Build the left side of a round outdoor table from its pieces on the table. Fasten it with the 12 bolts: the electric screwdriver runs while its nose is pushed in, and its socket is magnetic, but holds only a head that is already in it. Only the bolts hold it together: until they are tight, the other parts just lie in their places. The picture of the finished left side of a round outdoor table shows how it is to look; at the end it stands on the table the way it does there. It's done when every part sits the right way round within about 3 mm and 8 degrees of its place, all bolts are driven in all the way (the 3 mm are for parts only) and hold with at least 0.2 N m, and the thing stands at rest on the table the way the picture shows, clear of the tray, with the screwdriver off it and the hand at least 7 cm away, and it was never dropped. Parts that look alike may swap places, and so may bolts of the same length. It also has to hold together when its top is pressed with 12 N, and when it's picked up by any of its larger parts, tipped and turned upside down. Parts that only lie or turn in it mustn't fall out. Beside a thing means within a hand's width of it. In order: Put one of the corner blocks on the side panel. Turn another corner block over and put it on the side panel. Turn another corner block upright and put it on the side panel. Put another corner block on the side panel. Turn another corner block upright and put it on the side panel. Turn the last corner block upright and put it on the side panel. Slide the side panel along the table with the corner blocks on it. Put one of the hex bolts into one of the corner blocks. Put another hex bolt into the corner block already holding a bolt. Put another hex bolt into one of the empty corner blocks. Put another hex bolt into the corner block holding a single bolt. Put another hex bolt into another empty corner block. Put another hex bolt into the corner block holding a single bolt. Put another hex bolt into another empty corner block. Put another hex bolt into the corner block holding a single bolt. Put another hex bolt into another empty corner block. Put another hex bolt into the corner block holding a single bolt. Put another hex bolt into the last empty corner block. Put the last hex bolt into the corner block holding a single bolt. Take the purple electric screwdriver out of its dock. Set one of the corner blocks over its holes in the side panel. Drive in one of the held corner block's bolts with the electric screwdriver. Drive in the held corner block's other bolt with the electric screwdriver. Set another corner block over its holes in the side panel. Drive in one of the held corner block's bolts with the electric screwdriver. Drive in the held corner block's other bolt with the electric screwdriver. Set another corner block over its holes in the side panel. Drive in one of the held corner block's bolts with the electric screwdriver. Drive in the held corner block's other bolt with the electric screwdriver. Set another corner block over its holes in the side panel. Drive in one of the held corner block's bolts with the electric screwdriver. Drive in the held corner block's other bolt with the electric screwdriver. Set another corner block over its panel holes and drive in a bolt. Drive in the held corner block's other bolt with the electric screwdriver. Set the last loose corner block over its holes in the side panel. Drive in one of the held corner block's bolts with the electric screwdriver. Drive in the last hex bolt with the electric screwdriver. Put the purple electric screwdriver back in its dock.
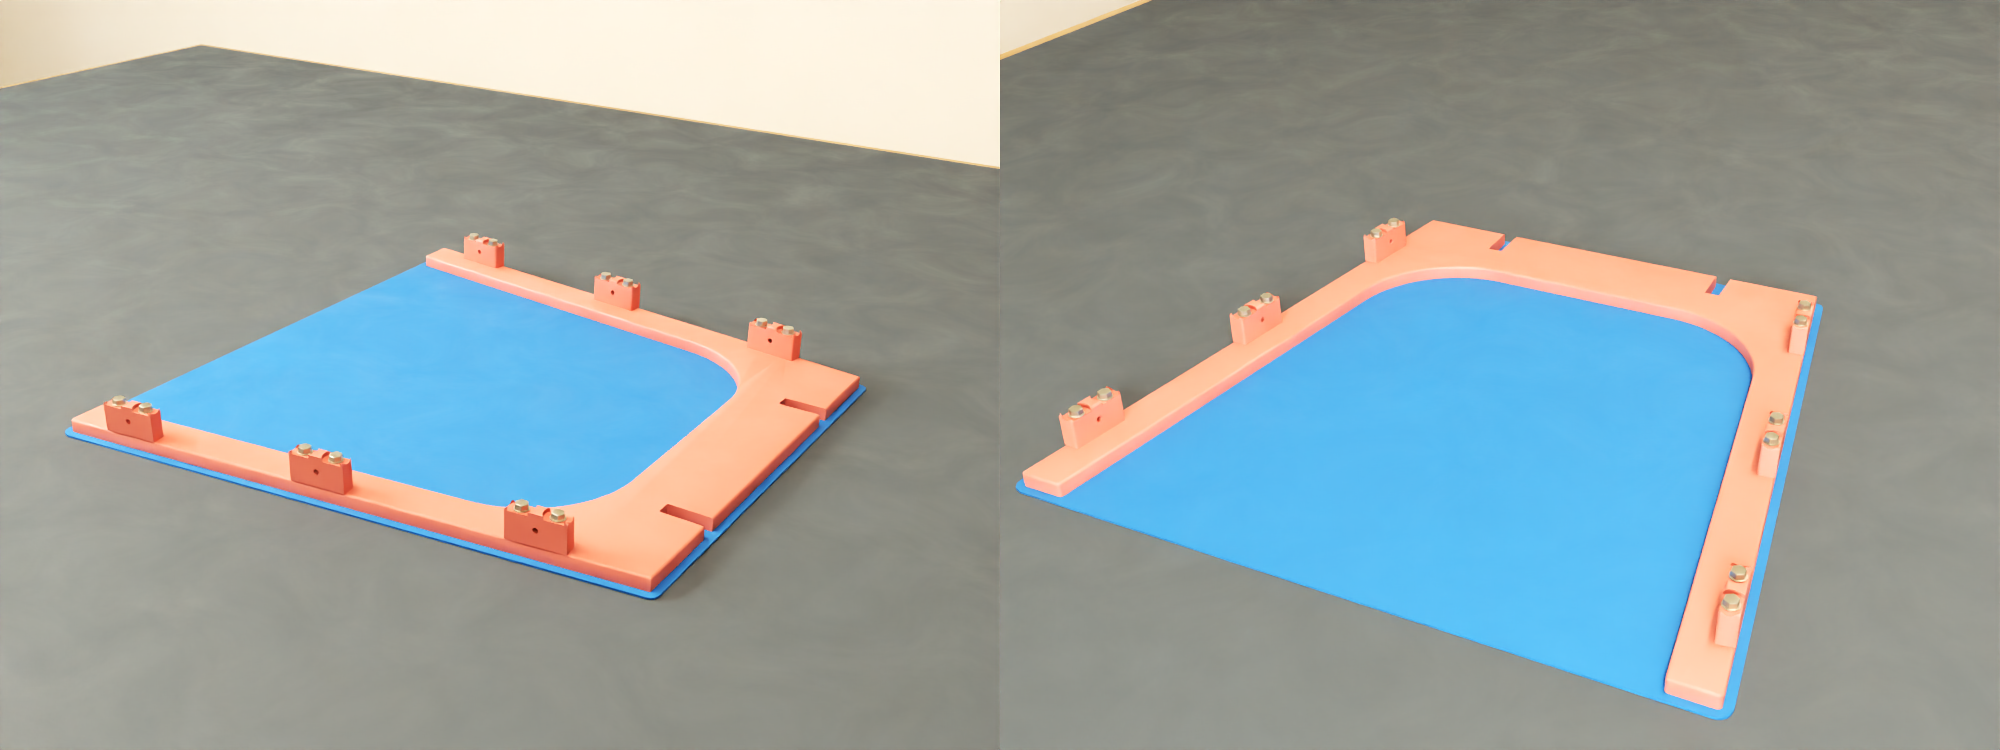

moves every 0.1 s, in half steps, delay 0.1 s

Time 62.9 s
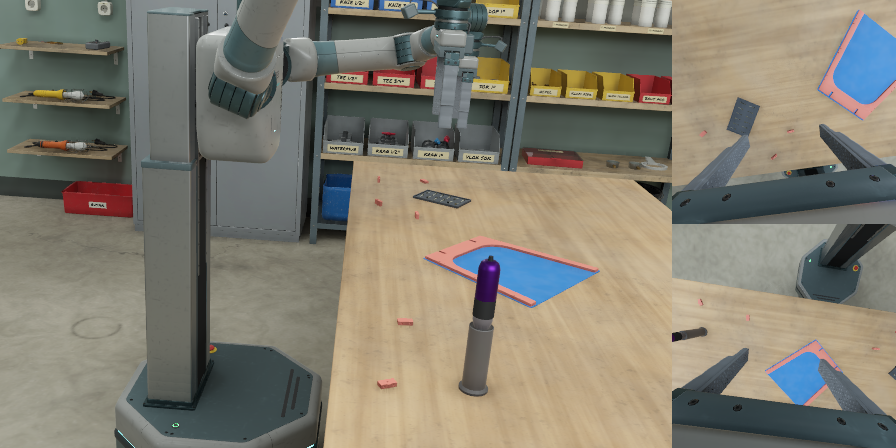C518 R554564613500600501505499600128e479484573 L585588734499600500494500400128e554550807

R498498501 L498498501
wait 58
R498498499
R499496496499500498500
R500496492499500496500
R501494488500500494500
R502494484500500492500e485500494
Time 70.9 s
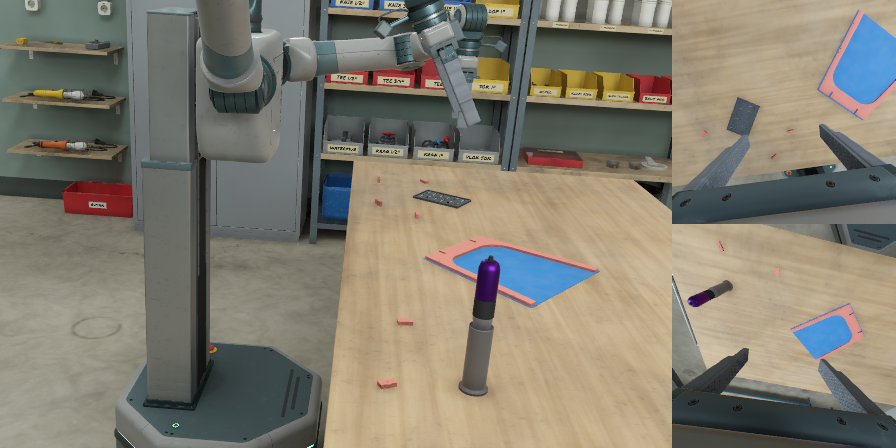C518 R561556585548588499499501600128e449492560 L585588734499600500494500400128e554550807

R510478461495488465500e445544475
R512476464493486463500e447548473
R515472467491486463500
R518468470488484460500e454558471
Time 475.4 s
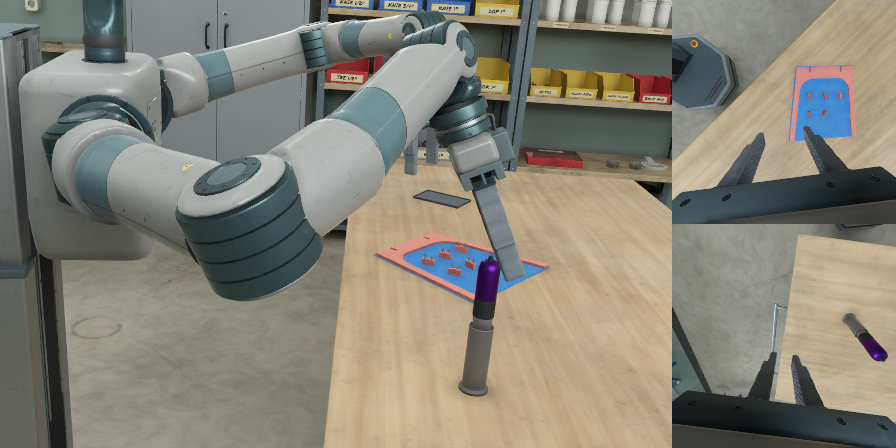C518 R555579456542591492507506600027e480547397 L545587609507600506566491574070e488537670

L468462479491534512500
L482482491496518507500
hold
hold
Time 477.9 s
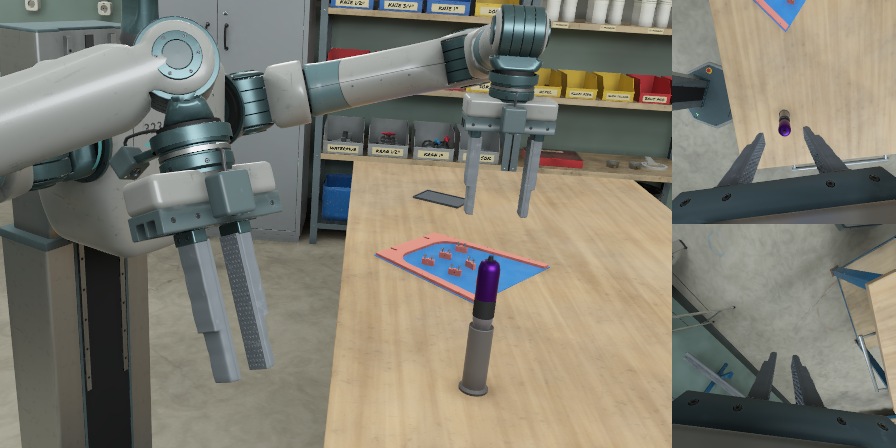C518 R480579389527590467568506573027e386547390 L562581515500600500600500496070e560531600

hold
hold
hold
hold
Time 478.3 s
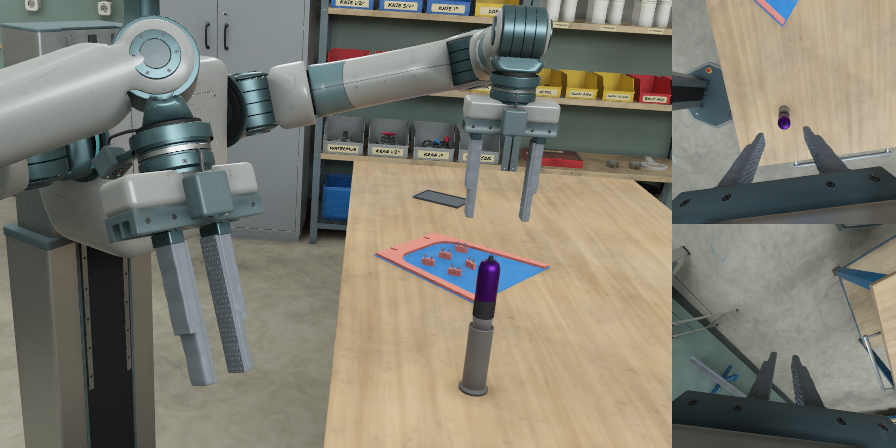C518 R477579388527590467569506572027e382547391 L562581512500600500600500494070e563531596

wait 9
L499500502
L499508502
L499516502
L499524504
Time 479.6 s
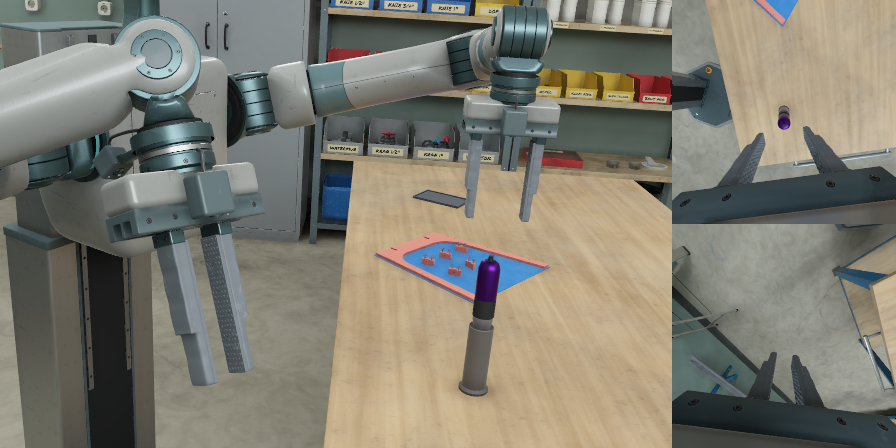C518 R477579388527591467569506572027e382547391 L562581512500600500600500494070e563532596

L499528504
L499530502
L499526502
L499518502
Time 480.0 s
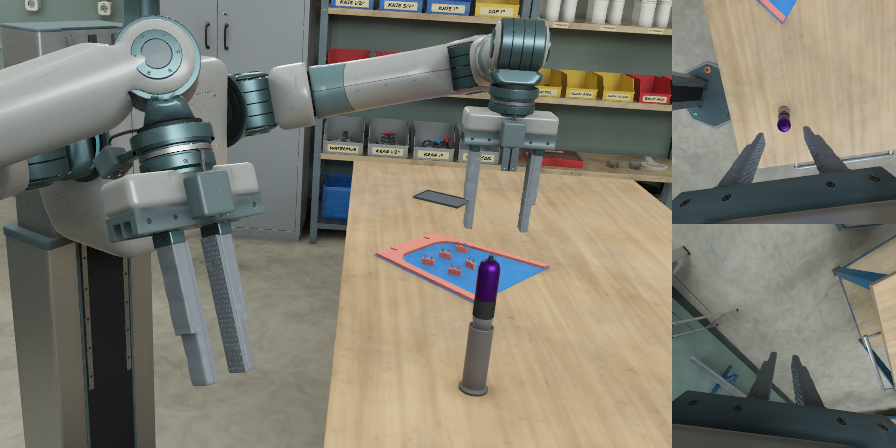C518 R477579388527591467569506572027e382547391 L562586512500600500600500494070e563534596

hold
L499502502
hold
hold
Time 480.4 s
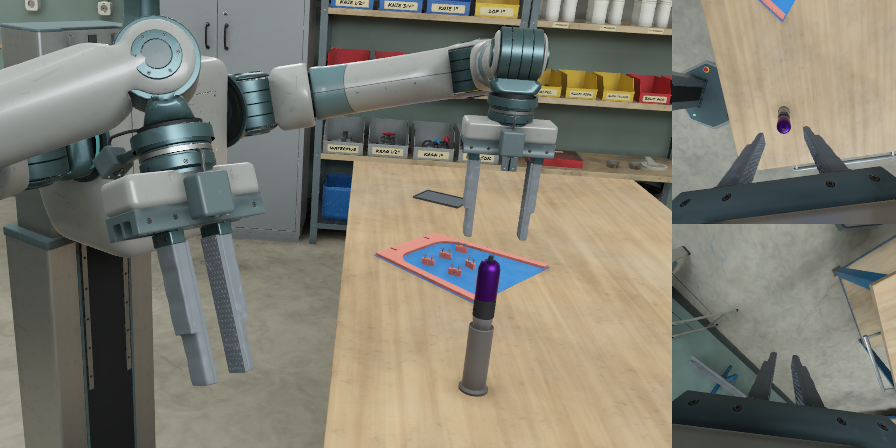C518 R477579388527591467569506572027e382547391 L562588512500600500600500494070e564535596

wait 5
L499504504
L499514504
L499534504
L499554504
L498576506
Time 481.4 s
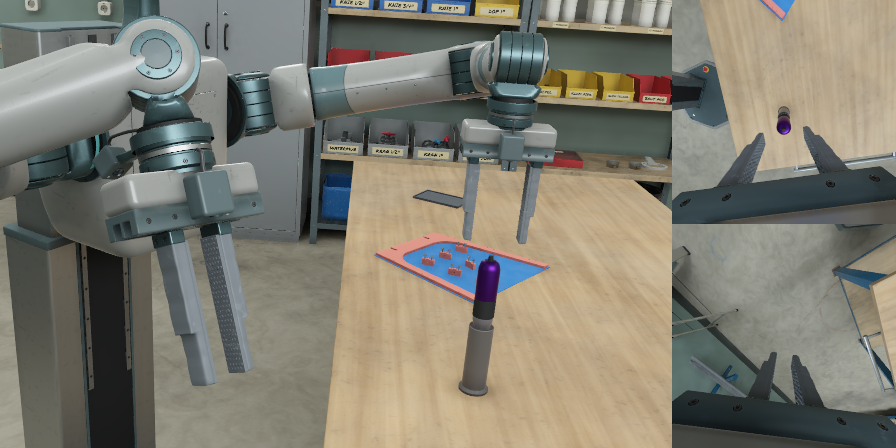C518 R477579388527591467569506572027e382547391 L562590512500600500600500494070e564537597

L498594506
L499602504
L499604502498500499480
L499592502e504546501
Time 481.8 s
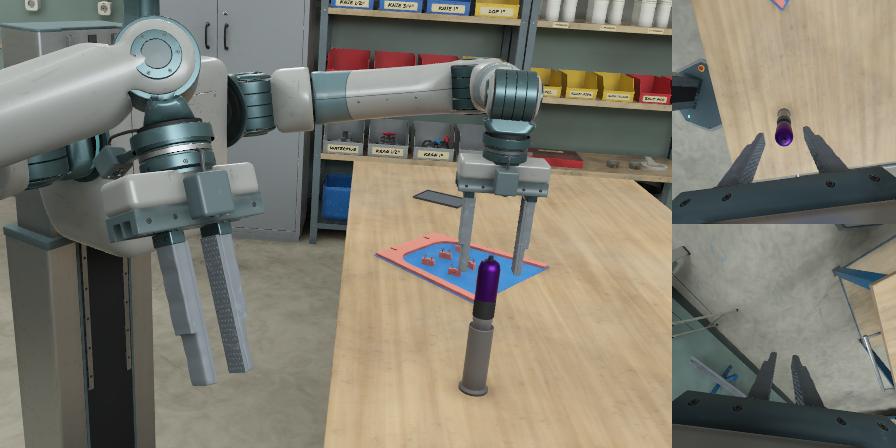C518 R477579388527591467569506572027e382547391 L562605513500600500600500494070e565545598

L498578501
L497556503
L499538502
L499522504
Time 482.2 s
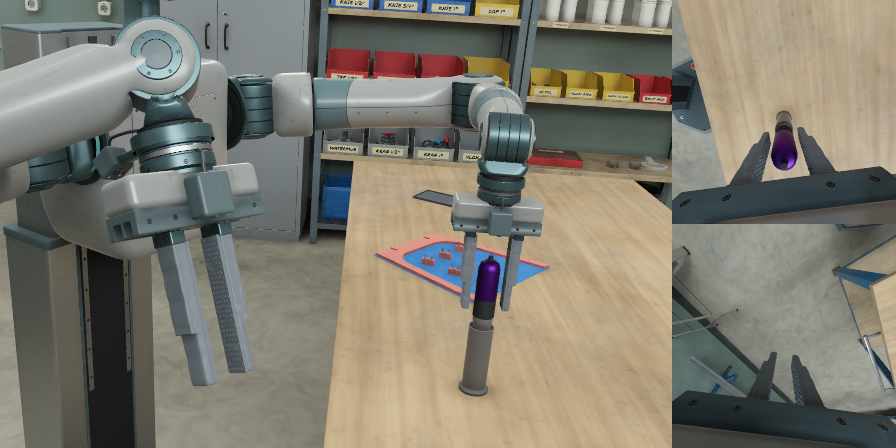C518 R477579388527591467569506572027e382548391 L562619513500600500600500494050e566551598

hold
L499502502
hold
L499498502500500500460
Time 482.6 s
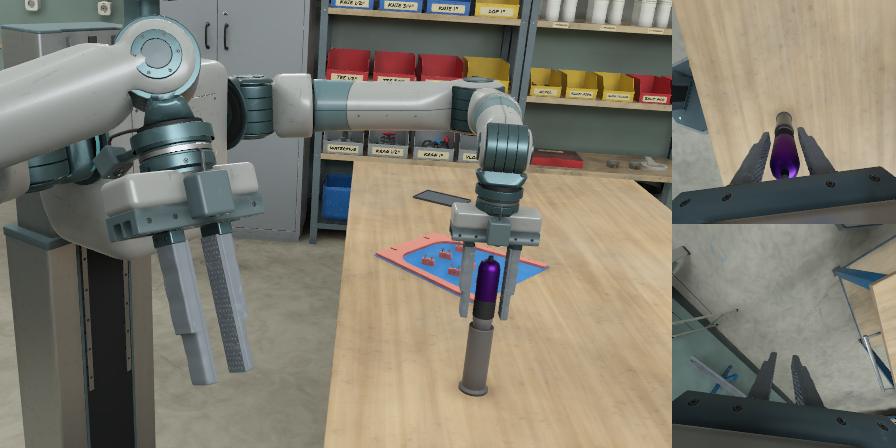C518 R477579388527590467569506572027e382548391 L562622513500600500600500494050e566553598

L499498502500500500460
L499498502500500500461
hold
hold
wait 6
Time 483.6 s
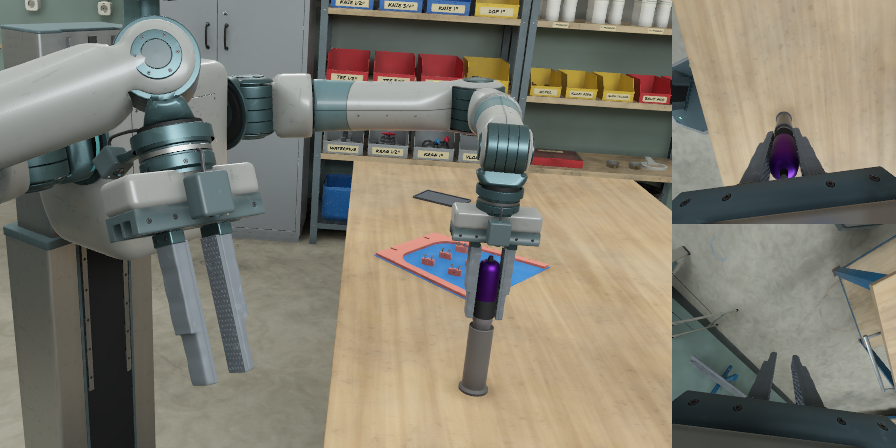C518 R477579388527591467569506572027e382548391 L562622513500600500600500494034e566553598

hold
Re511516497
Re518530494
Re524540494
Re526544495
Re528546497 Le499508496
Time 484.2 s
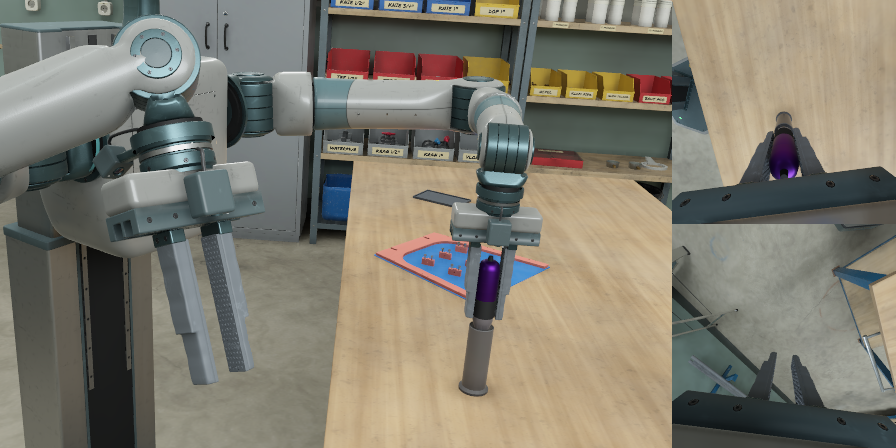C518 R477579388527591467569506572027e384551391 L562622513500600500600500494034e566552598

Re530546498
Re532548498
Re535548499 Le501502496
Re535548499
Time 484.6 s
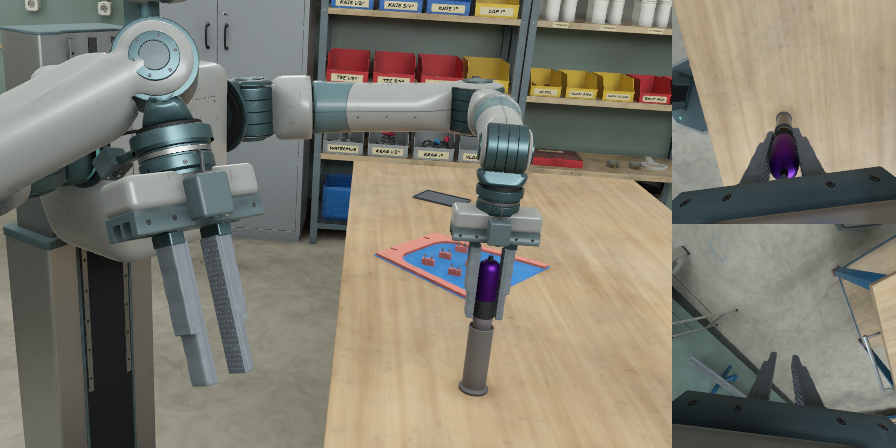C518 R477579388527591467569506572027e388559390 L562622513500600500600500494034e566554598

L499500502500500500500
hold
hold
hold
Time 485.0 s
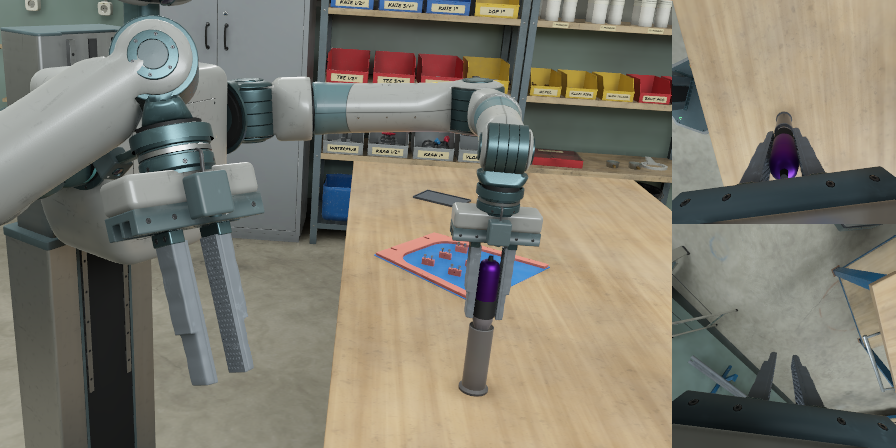C518 R477579388527590467569506572027e391565390 L562622513500600500600500494034e566553598

hold
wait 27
R501498504500500500514 L499498502
R508502517505504497500e506494500 L499494502
R518508532510508494500e508486500 L499488502
